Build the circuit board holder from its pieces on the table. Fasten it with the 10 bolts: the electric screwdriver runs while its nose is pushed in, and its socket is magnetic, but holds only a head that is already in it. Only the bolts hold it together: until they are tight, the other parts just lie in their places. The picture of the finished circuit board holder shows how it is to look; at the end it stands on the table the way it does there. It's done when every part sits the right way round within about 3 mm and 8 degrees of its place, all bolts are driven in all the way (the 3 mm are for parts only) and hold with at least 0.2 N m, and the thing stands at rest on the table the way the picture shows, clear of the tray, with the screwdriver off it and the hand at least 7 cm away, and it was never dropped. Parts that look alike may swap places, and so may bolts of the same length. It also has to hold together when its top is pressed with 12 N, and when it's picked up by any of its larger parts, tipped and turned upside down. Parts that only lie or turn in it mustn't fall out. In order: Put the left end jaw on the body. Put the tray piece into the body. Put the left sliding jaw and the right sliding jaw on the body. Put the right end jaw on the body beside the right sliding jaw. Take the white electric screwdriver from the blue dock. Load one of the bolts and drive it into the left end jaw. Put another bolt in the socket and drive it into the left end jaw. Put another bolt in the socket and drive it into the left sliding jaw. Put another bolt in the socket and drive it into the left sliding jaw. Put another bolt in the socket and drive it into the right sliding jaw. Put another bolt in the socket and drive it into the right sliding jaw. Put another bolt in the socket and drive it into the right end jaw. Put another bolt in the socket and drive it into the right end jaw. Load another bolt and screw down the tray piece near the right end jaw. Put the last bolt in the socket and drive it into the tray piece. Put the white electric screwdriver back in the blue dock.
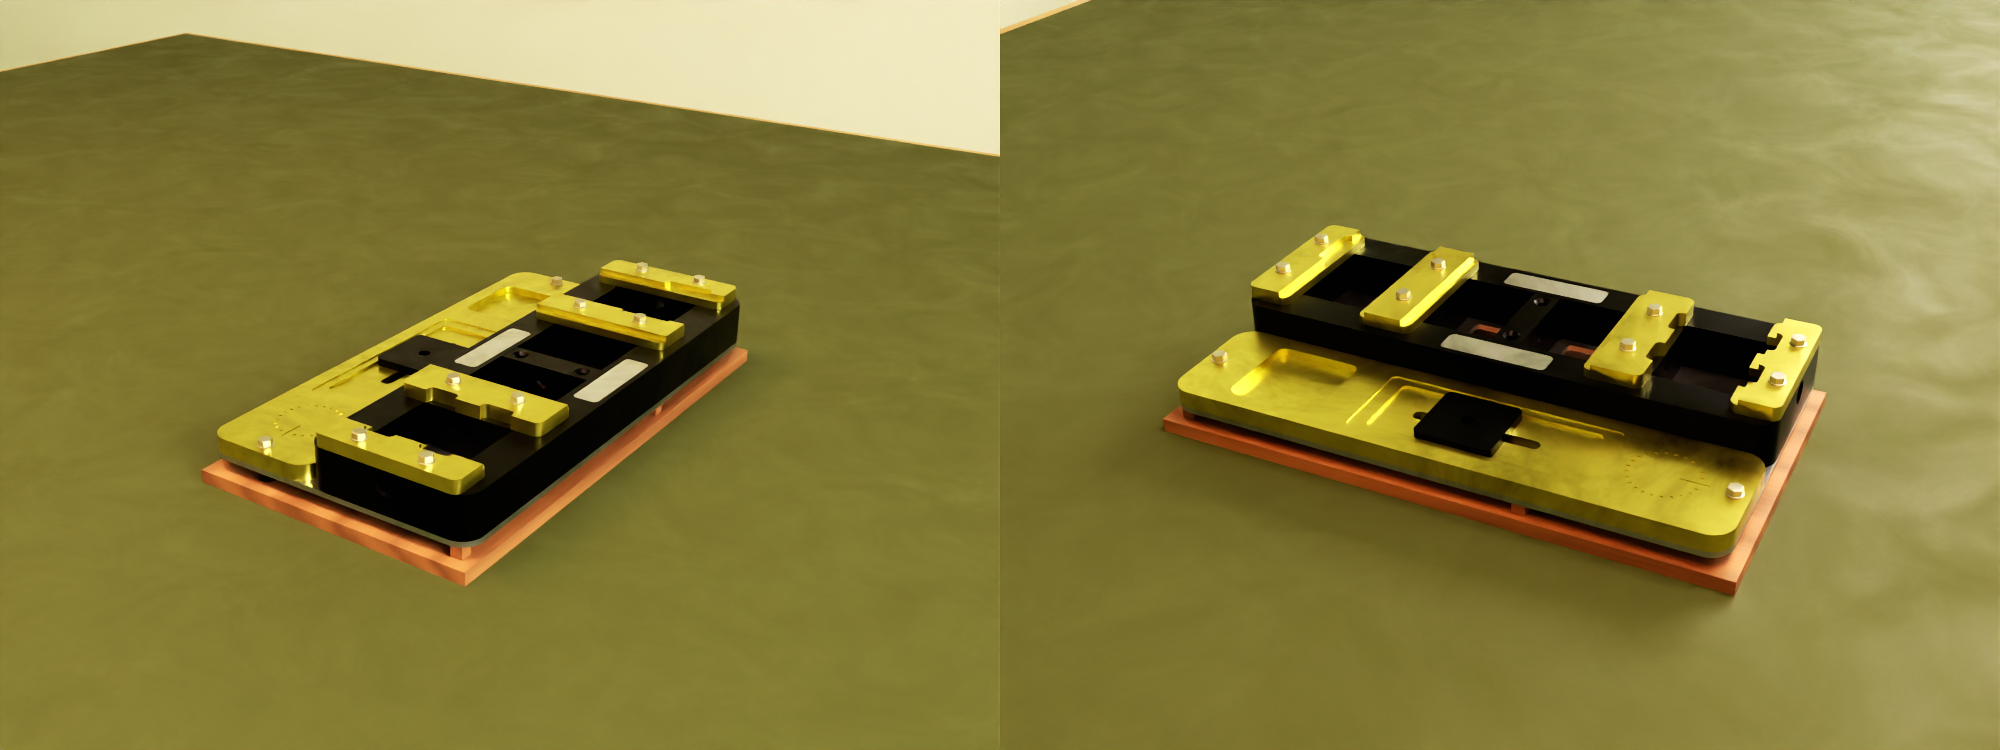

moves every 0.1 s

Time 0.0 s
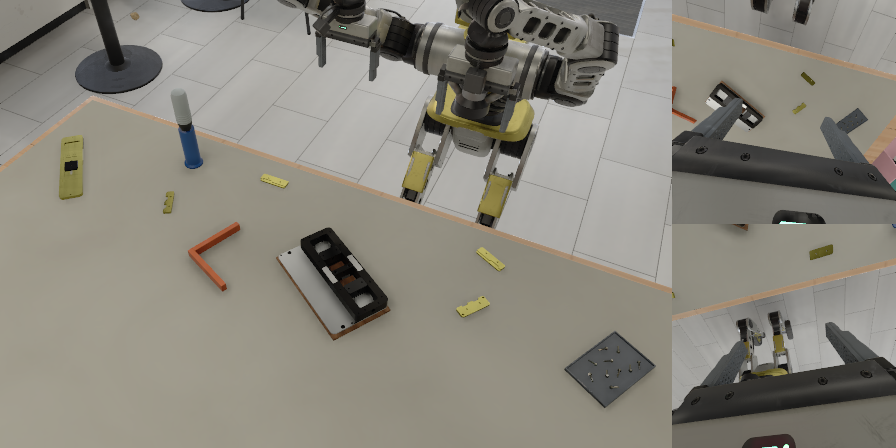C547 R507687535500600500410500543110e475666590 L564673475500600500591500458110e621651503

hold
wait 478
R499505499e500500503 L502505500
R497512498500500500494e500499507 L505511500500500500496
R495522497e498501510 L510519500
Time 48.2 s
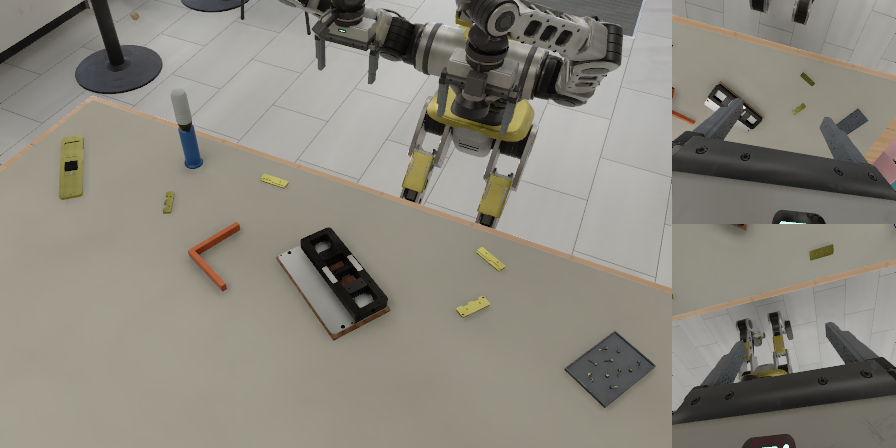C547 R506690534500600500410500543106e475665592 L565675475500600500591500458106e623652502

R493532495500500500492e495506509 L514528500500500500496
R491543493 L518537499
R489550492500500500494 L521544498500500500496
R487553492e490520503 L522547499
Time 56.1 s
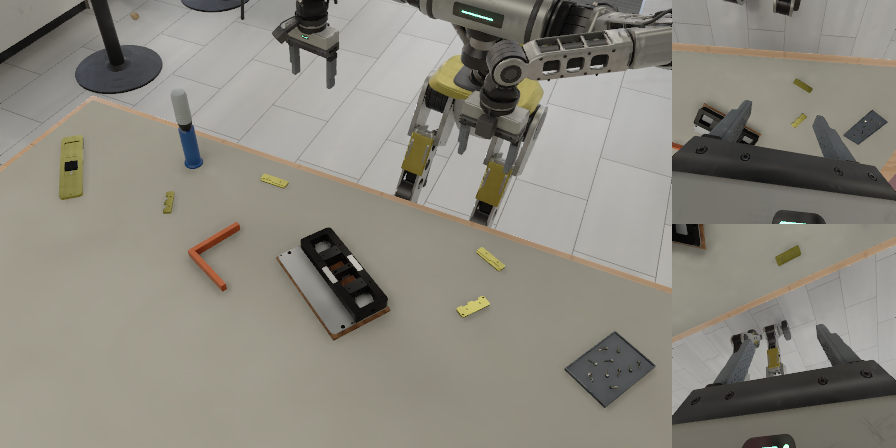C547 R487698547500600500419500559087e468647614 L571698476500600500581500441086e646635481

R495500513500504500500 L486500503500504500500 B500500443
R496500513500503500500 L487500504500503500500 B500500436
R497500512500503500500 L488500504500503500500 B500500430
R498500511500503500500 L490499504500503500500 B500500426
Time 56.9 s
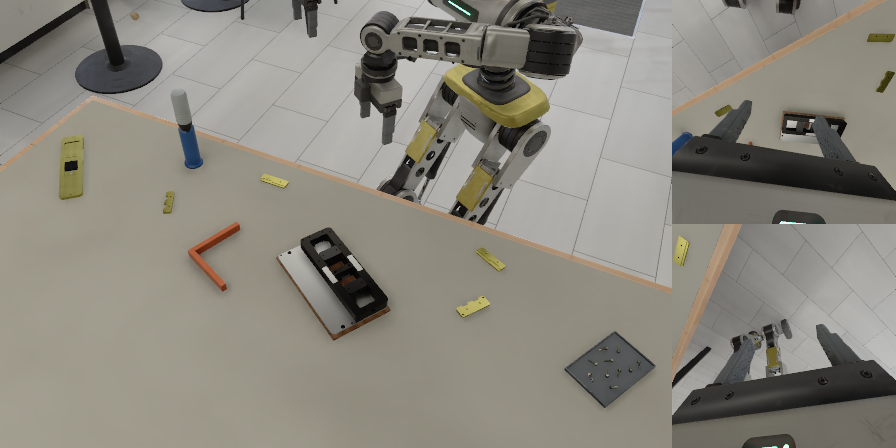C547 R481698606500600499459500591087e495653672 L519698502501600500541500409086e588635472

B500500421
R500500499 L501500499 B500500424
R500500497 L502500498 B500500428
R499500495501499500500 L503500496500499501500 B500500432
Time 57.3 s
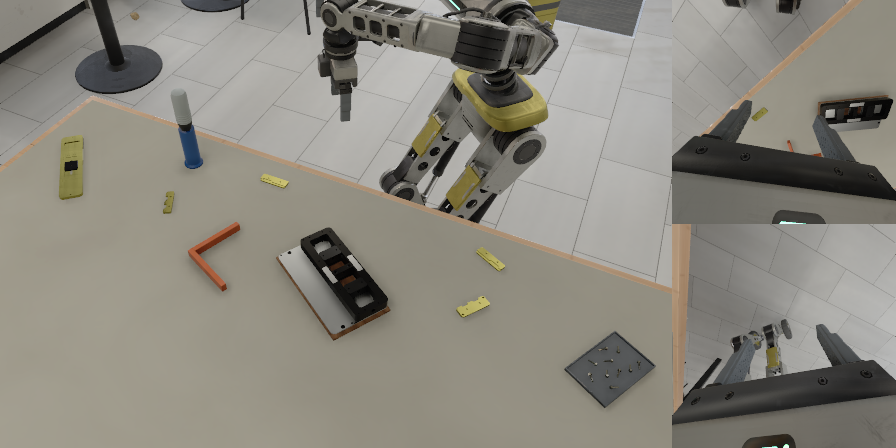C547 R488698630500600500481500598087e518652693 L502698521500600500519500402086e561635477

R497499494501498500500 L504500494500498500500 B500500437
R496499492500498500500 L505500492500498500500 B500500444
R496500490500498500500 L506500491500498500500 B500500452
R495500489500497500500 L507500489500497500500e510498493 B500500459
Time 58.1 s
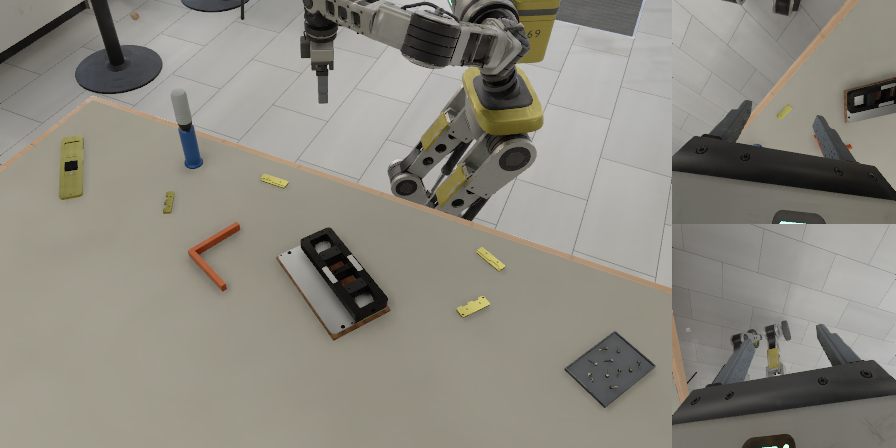C547 R494698644500600500494500600087e539647702 L494698534500600500506500400086e541636481

R493499488500497500500 L507500488500497500500 B508500494
L502500495 B520500486
R500501504500501500500 L496501504500501500500 B533499475
R504502511500503500500 L492501511500503499500 B543499466
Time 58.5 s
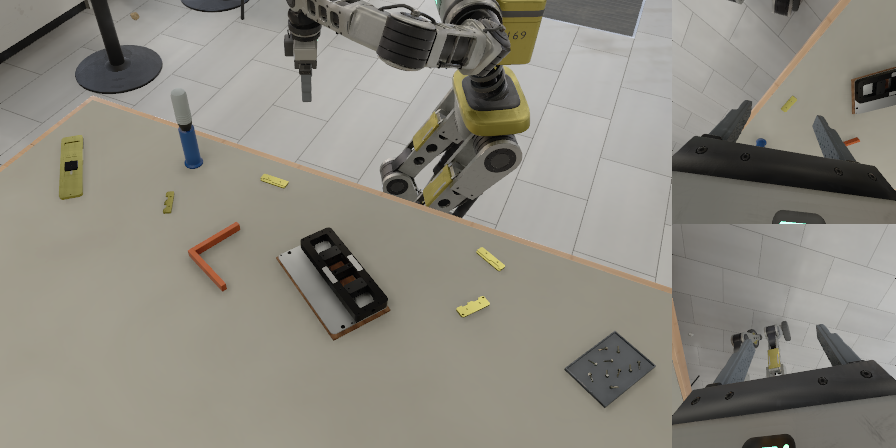C547 R487698648499600500499500600087e533646702 L481698538500600500501500400086e531636481

R508501512500504500500 L493501514500504499500 B552498459
R508500510500504500500 L495500512500504500500 B558498454
R506501508 L495500509 B562497451
R504501505500502500500 L497501507500502500500 B562497451
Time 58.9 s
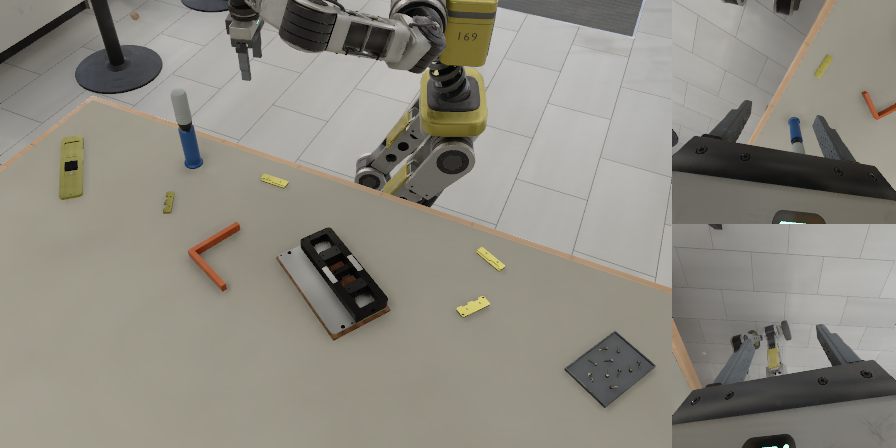C547 R474698665499600500518500598087e530648711 L447698558500600500483500402086e488636494

R502500503 B559497453
R500499500500500500500 L501500499500500500500 B554498458
R498499497500498500500 L502499496500498500500 B546498464
R495500495 L502499492 B536499471
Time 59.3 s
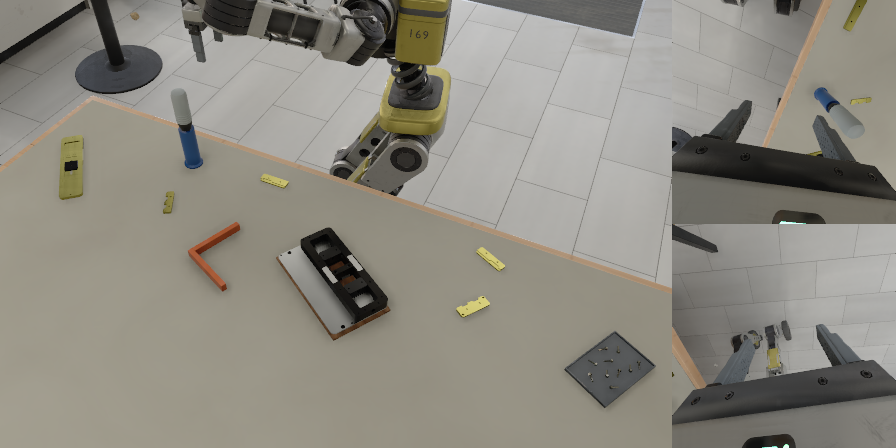C547 R461698678500600500529500596087e523649718 L422698575501600500471500404086e453636508

R493500494500497500500 L503499489500497501500e505498491 B524500480
R490499491500496500500 L503499486500496501500 B511500491
R488499489500496500500 L504499484500496500500 B502500501
R489499489500496500500 L504499484500496500500 B500500509
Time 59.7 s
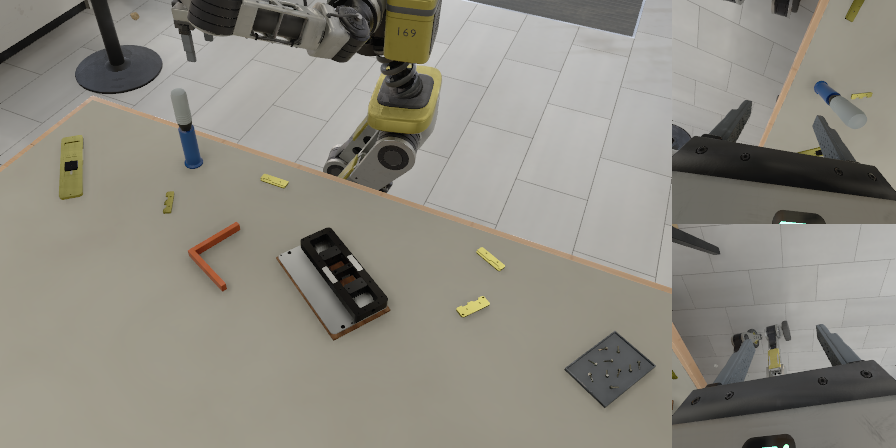C547 R454698677500600500526500597087e515646718 L419698572500600500474500403086e446636508

R489500490500496500500 L503500485500496500500 B503500516
R489501490500496500500 L501501486500496500500 B506500523
R489500491500496500500 L502501487500497500500 B507500530
R491499491500497500500 L503500487500497500500 B508500537
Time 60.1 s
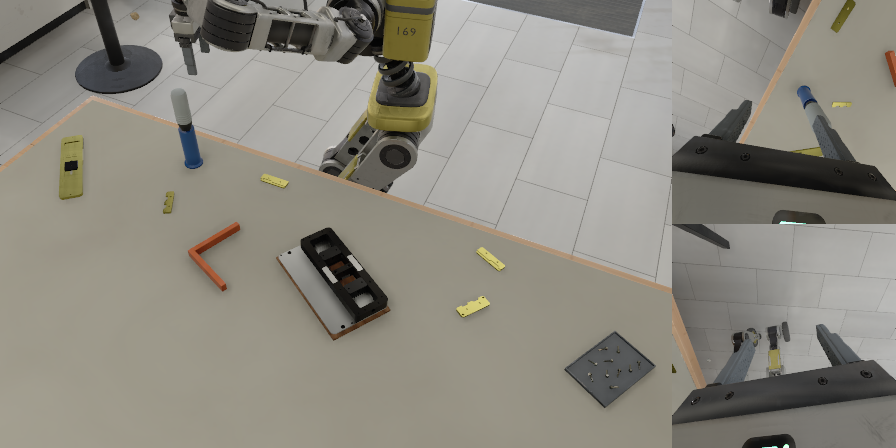C547 R441698667500600500512500599087e499644714 L420698558500600500487500401086e453637497

R492500490500497500500 L504500488500497500500 B510500544
R492500490500497501500 L504500488500497500500 B511501550
R492500490500497501500 L504500489500497500500 B512501556
R494500491500497500500e493494493 L505500490500497500500 B513501561
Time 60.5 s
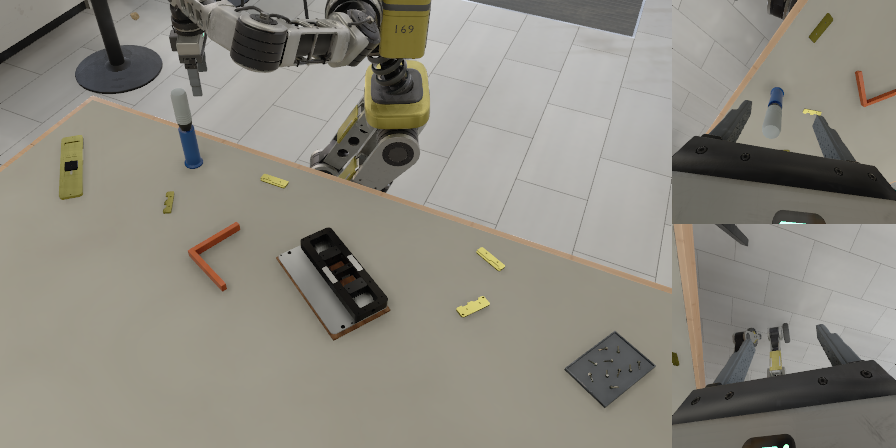C547 R423698647499600500492500600087e472643706 L425698537500600500508500400086e468639483

R495500492 L504500491500497500500 B514501566
R496500493500498500500 L504500493500498500500e507499496 B515501570
R497500492 L505500494500498500500 B515501574
R497500493500498500500 L505500495500498499500 B516501577
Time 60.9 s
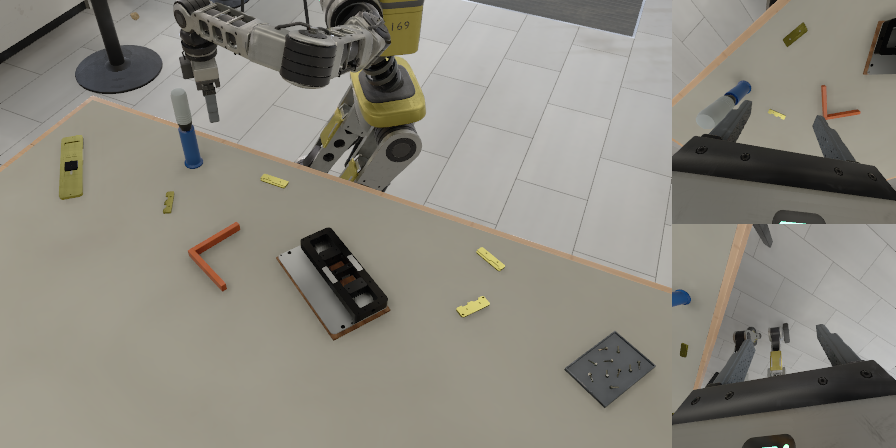C547 R406698620500600500467500595087e440641688 L435698514500600500533500406086e490639471

R498500494500498500500 L504500495 B516501579
R499500495 L503500496500499500500 B517501581
R500500496500499500500 L503500497 B517501582
R500500497 L503500498500499500500 B517501583
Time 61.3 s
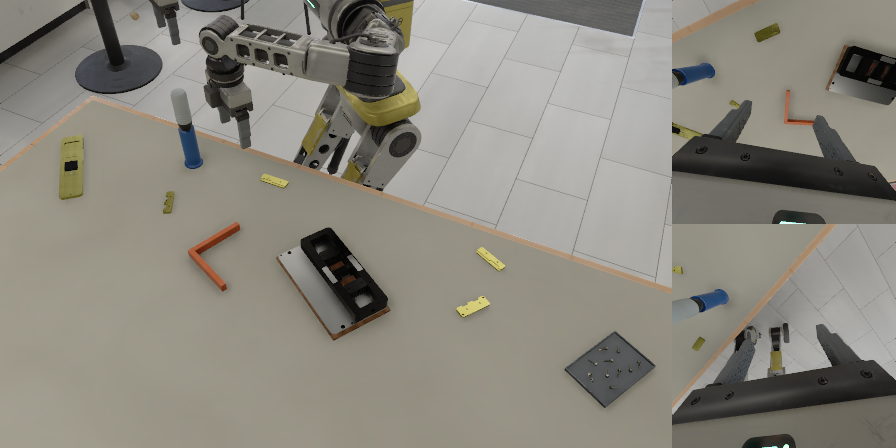C547 R395698587500600500443500582087e411641662 L452698492500600500557500418086e515640466

B517502582
B517502581
R500500501 L499500500 B517501579
R500500503 L498500501 B516501577
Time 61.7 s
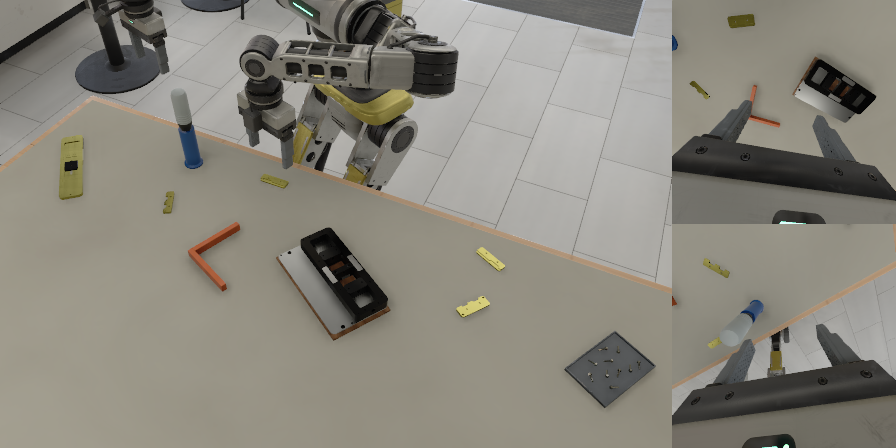C547 R393698555500600500425500566087e390641630 L472698477500600500576500435086e540641467

R499500504499501500500 L496500502500501500500 B515501574
R499499504 L496500502 B514501570
R499499505500501501500 L495500501500502500500 B514501566
R498500507500502501500 L493499501 B513501561
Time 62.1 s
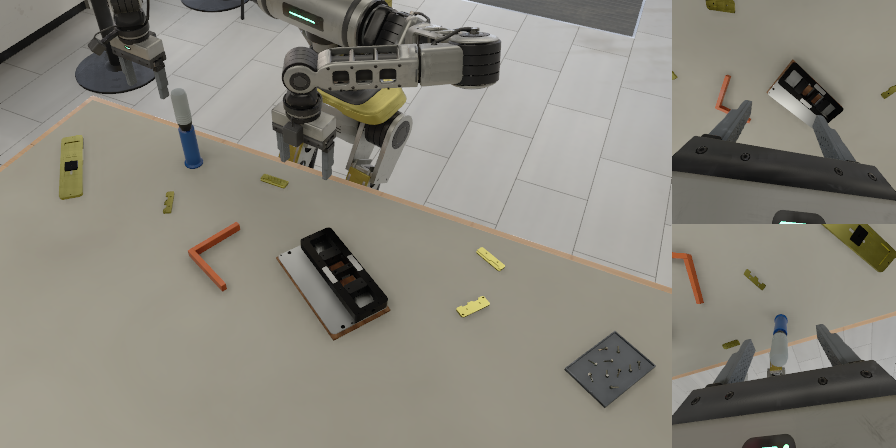C547 R397698529499600500413499550087e379641602 L489698468500600500587500450086e559640472

R496501507500502500500 L492499501500502500500 B512500555
R496500508500502500500 L491500501499502500500 B510500550
R495500509500503500500 L490500501499503500500 B509500544
R495500509500503500500 L490500500500503500500 B508500537
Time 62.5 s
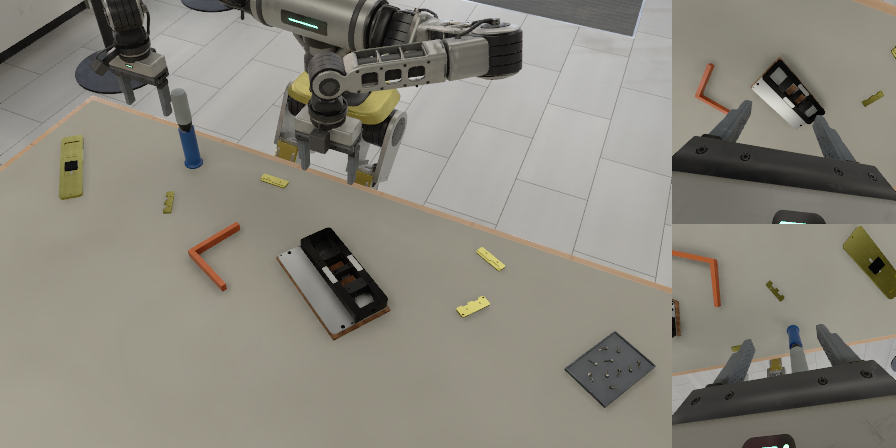C547 R401698515499600500408500540087e373642583 L499698464500600500592500460086e569639478

R495500510500503500500 L489500500500503500500 B506500530
R494500510500503500500 L489500500500503500500 B505500523
R494500511500503500500 L489500500500503500500 B503500516
R493500511500503500500 L487500500500503500500 B502500508
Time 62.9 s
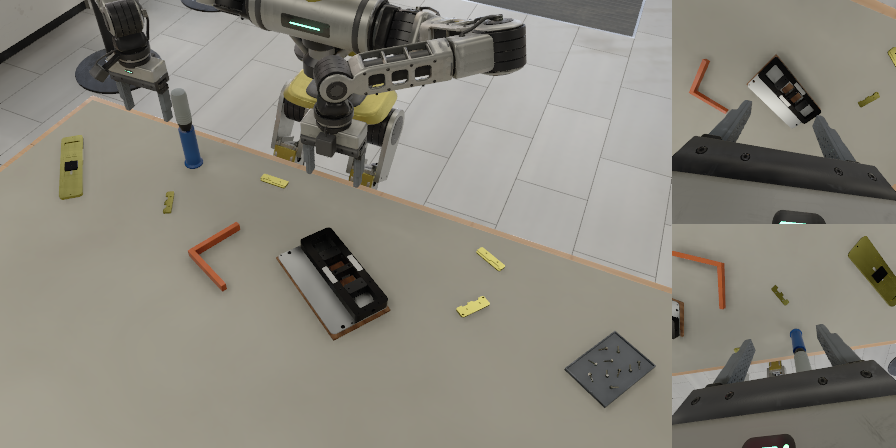C547 R401698511499600500408500538087e370643576 L500698463500600500593500462086e570638480

R493500511500503500500 L487500500500503500500
R494500510500503500500 L489499500500503500500
R496500506 L492500500e492495499
R498500503 L496500500500501500500
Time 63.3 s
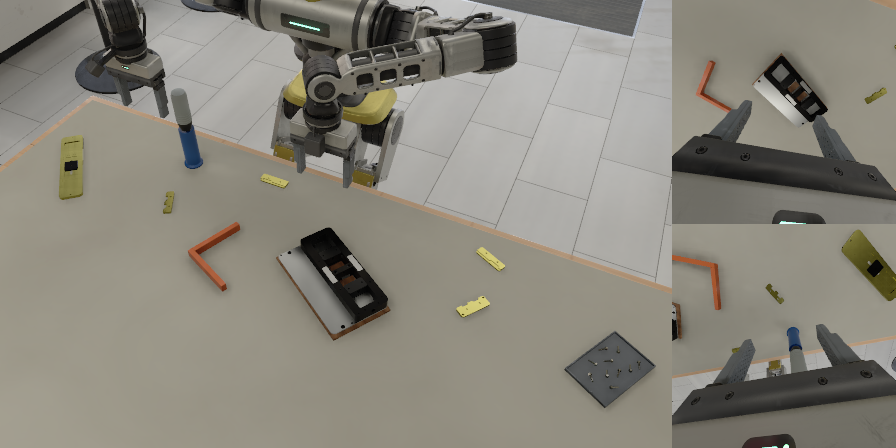C547 R399698515499600500409500541087e369645580 L496698463500600500591500459086e566636478

L499500500
L500500500
R500500500
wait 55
R496502501500501500500 L504502500500497500500
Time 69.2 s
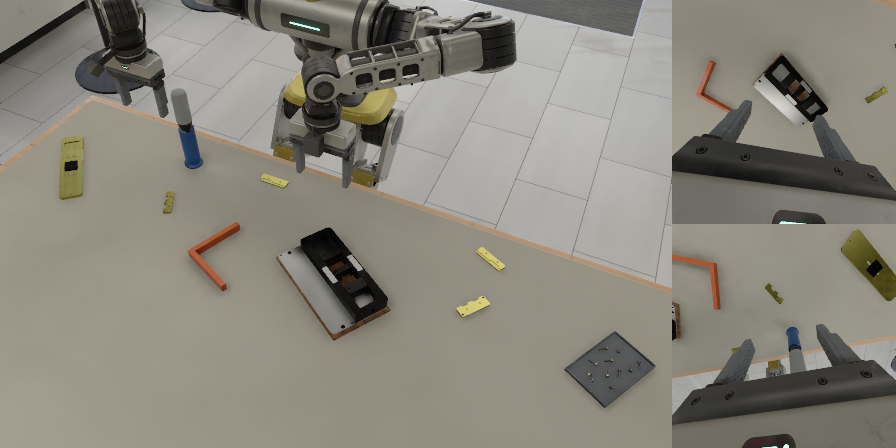C547 R399698515499600500409500541087e369645581 L496698463500600500591500459086e566636478

R491506503500503500500 L509505500500492500500
R484512506500506500500 L518509500500485500500
R476517508500510500500 L526513500500478500500
R467522511500512500500 L535517499500471500500
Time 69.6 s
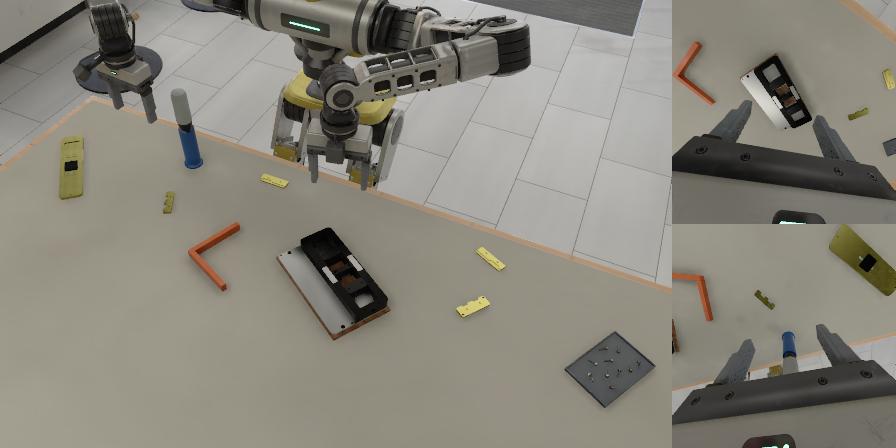C547 R390704518499600500414500552087e368649585 L505703463500600500599500485086e573639480

R461526513500514500503 L541521499500465500500
R459528513500515500500 L544522499500463500500e539527516
R459528513500516501490 L544522500500463500500e538533518
R459527513500516501500 L544522500500462500500
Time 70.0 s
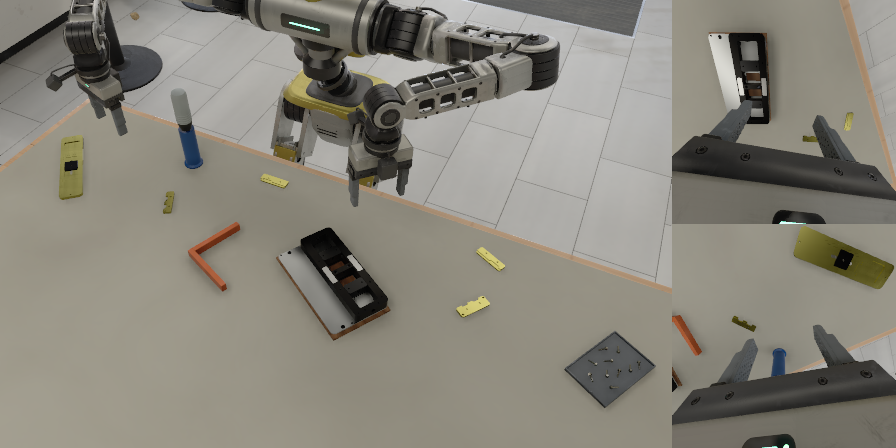C547 R372717523499600500429500570078e366657594 L525713463500600500591500540086e590650488

R459526513500515500489 L545522499500462500500
R458527513500515500500 L545522499501463499500
R458528513500515501490 L544523499501463499500
R459528513500515501500 L544523499500463499500
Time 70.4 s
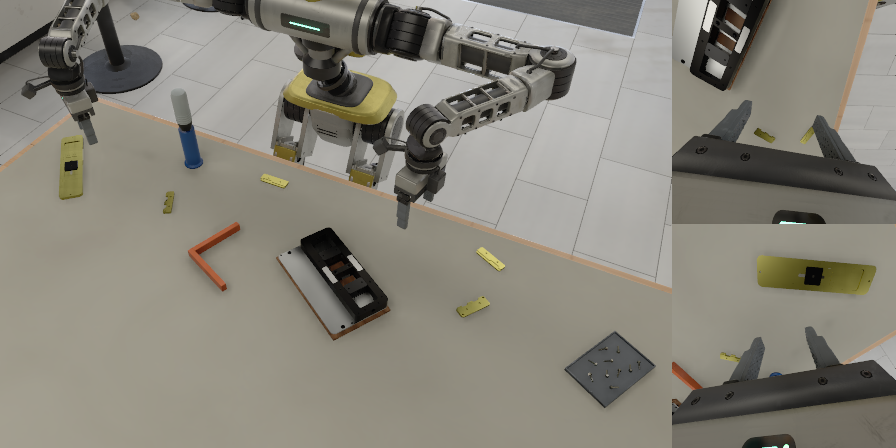C547 R353729529499600500447499585058e366662599 L544723462500600501554500584086e603664500

R459527512500515500493 L544522499500463499500
R461527512500515500500 L544522499500463500500
R464527511500514501497 L544523499500463500500
R471524509500511501500 L545523500500463499500
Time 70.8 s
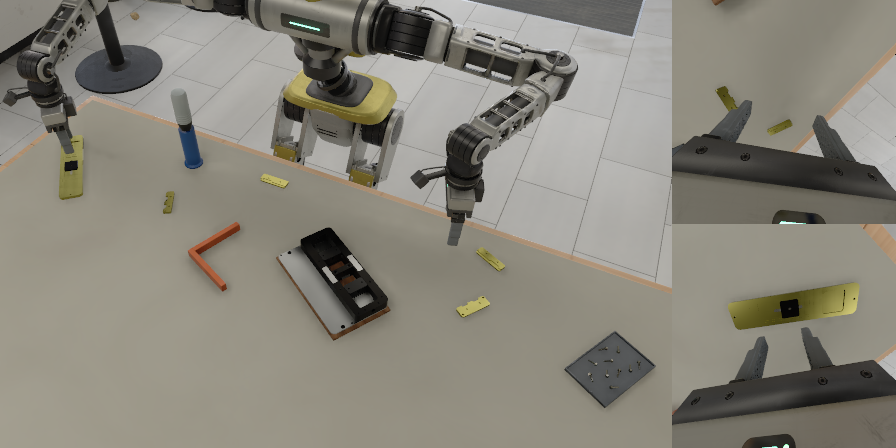C547 R336741534500600501466499594048e366665597 L564733462500600501500499600086e610675515

R478520507500508501500 L544522500500463499500
R487515504 L542522500500464499500
R495509502499502500500 L539522500500467500500
R499505500 L531520499499474500500
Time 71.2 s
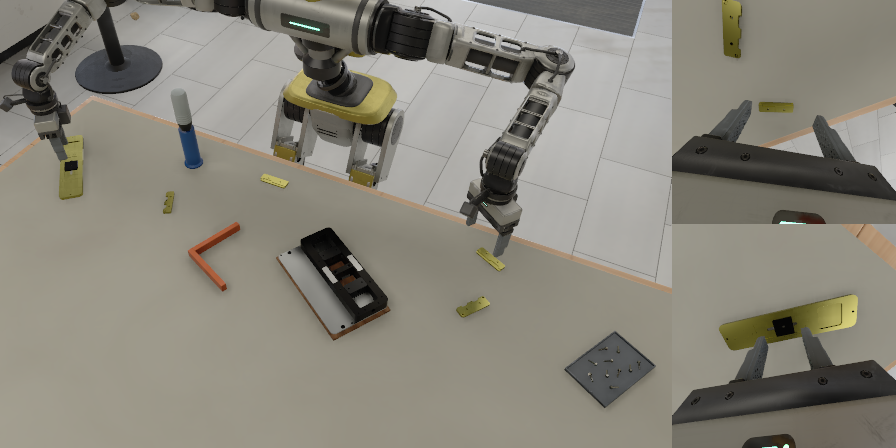C547 R331747536500600500472500596048e365666594 L582743463500600501450499586086e613680526

L523518499500481499500e501506509
L513513499500489499500
L505509499
L501505501500499500500e501496499
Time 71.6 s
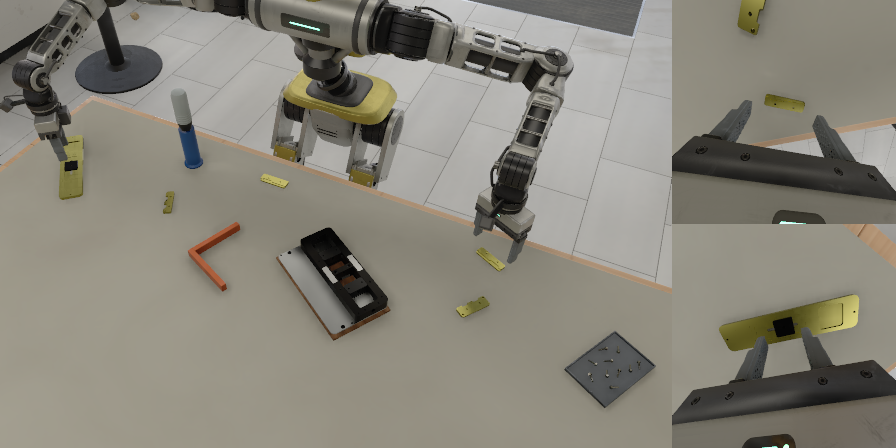C547 R331747536499600500472500596048e365667594 L587748463500600501438500578086e613681528

Re500498499
Le500499500
hold
hold
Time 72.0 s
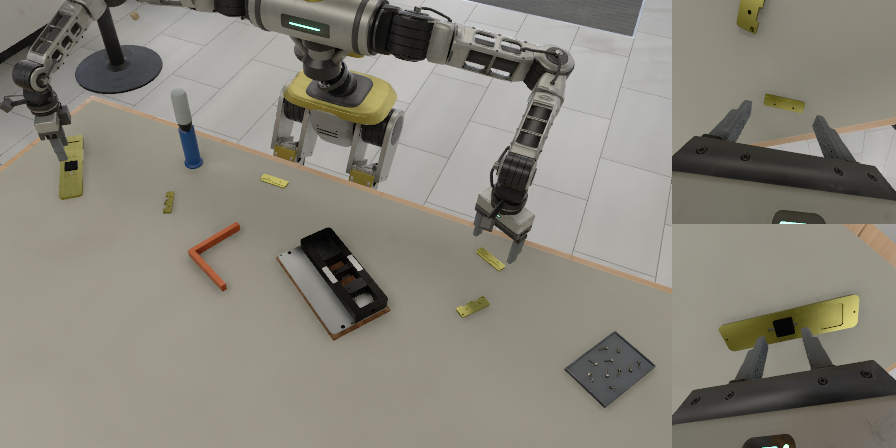C547 R331747536499600500472500596048e365667594 L587748463500600501438500578086e613680528

hold
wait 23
L500502500500500500503
L501505500
L501509501500500500496e500493498
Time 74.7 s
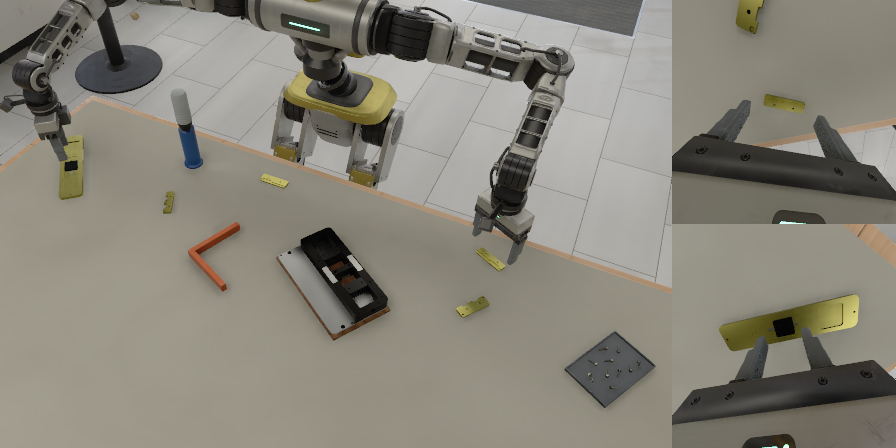C547 R331747536499600500472500596048e365667594 L587749463500600501438499578089e613680528

L500514501
L500517502500500500497e500489493
L501518502
L501515501e500491493
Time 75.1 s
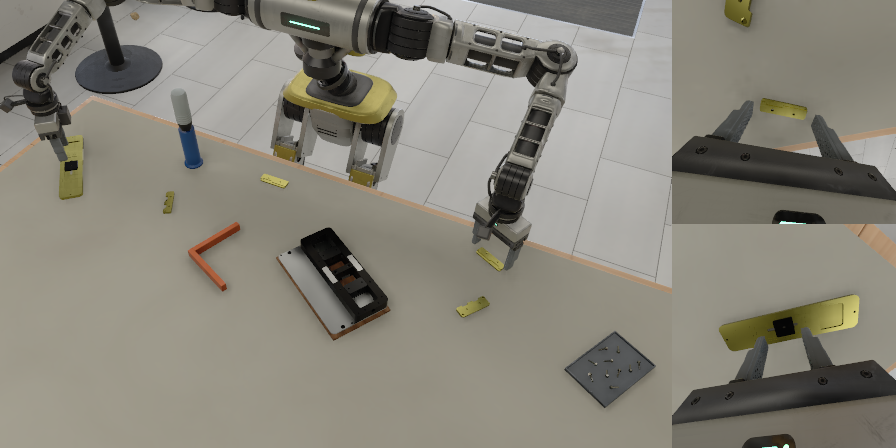C547 R331747536500600500472500596048e365666594 L587756464500600501438499578082e613676525

L501511500
L499507500
L499504500e499495496
L500503500
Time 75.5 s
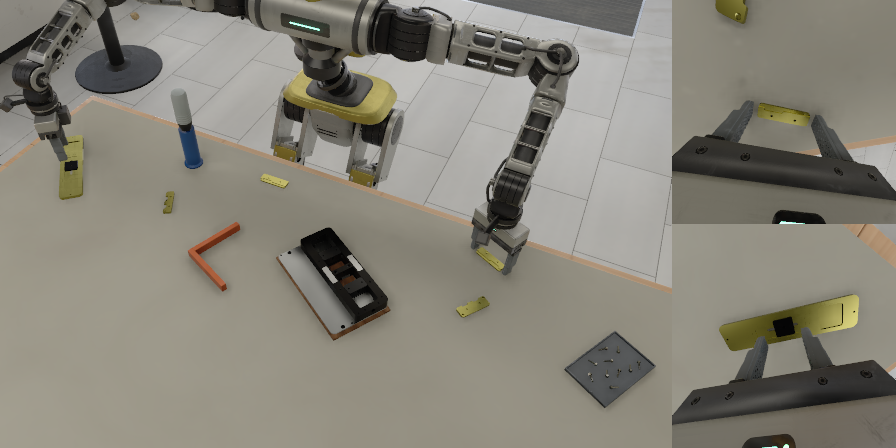C547 R331747536499600500472500596048e365666594 L587760464500600501438499578082e613674523

L500502500
hold
L500500500500500500460
L500500500500500500460
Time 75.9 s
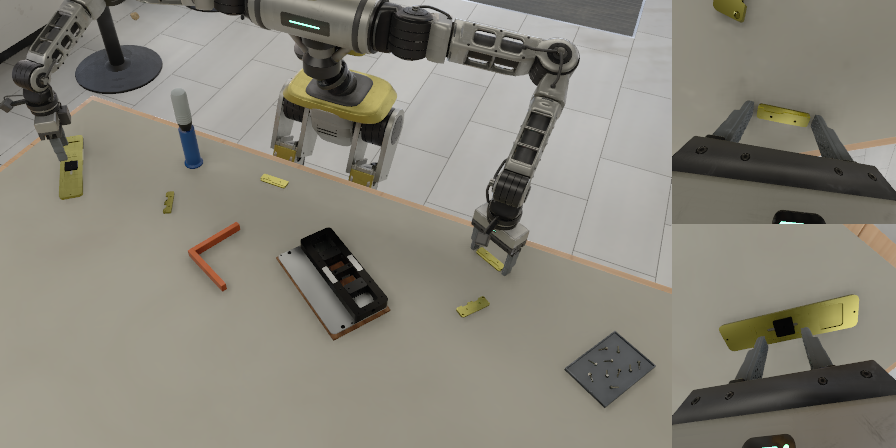C547 R331747536499600500472500596048e365666594 L587760464500600501438499578069e613673522

L500500500500500500460
L500500500500500500490
L500500500500500500490
L500500500500500500490
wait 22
L500497500
L500493500
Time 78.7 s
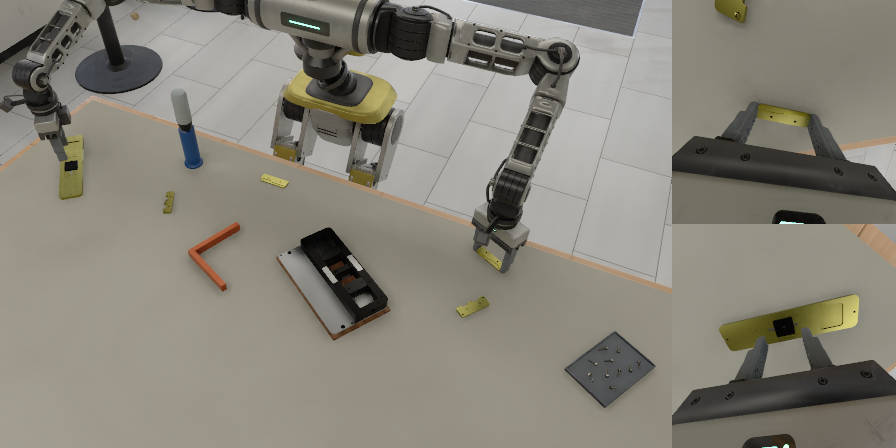C547 R331747536499600500472500596048e365666594 L587759464500600501438500578069e613673523

L499486500500499500500
L497480500500498500500
L491476501500494500500
L483475502500490500500
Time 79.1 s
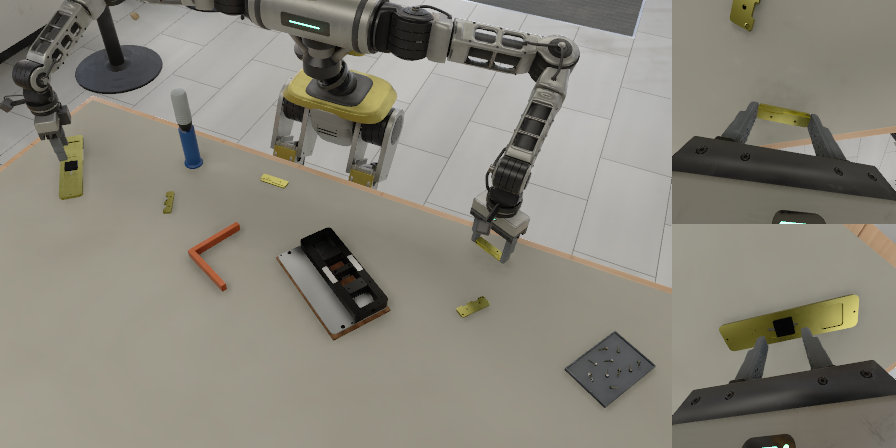C547 R331747536499600500472500596048e365666594 L584750464500600500433500574069e613673526

L473477503500486500500
L463482504500482500500
L455490505500480500500
L451497505500479500500e492497472
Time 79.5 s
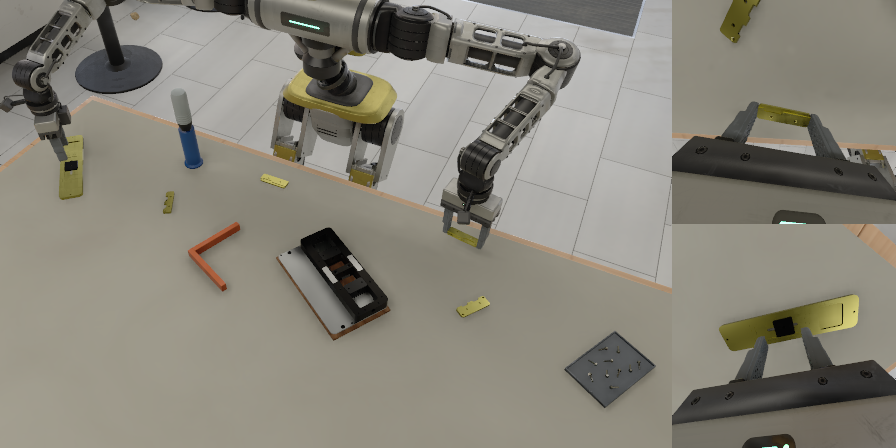C547 R331747536499600500472500596048e365666594 L567744465501600500415501553069e612672521

L450500506501479500500
L450500506501478501500
L450500506500478501500
L449501506500479500500
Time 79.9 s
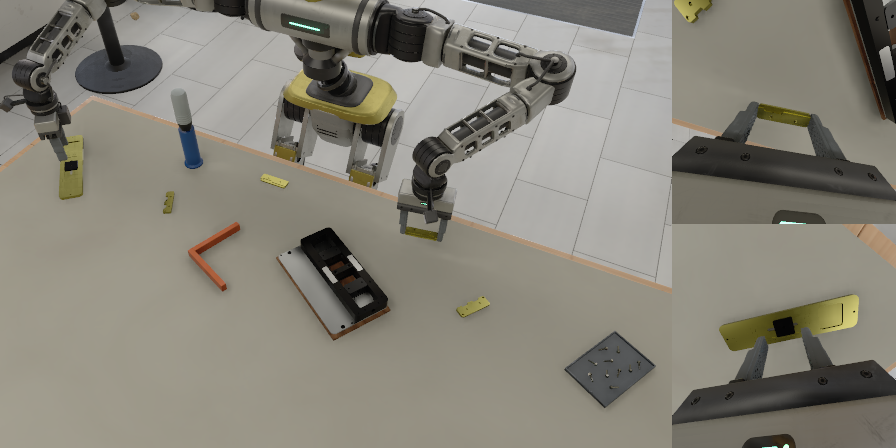C547 R331747536499600500472500596048e365666594 L545744467501600500403501523069e606670505

L448500506500479500500e470490457
L448500506500478501500
L449500506500478501500e461491461
L449500506500478500500
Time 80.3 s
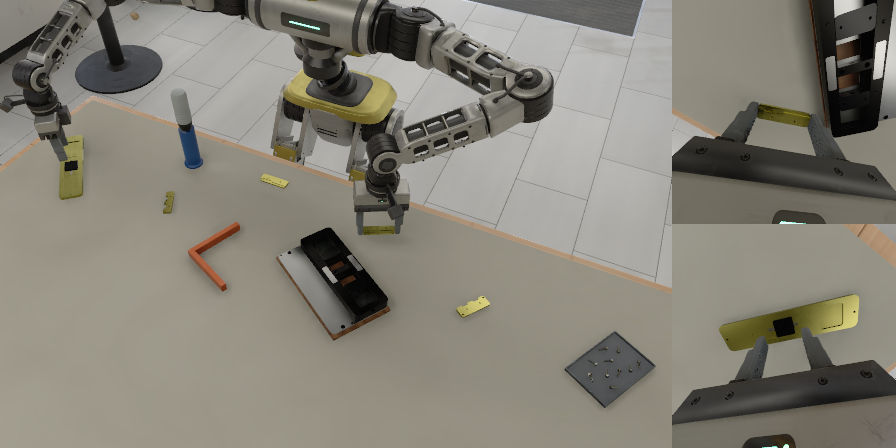C547 R332747536499600500472500596048e365666594 L522744470501600500400501491069e591666486

L449499505500478500500
L450500506500479501500
L452502505500480501500e454499477
L456504504500481500500
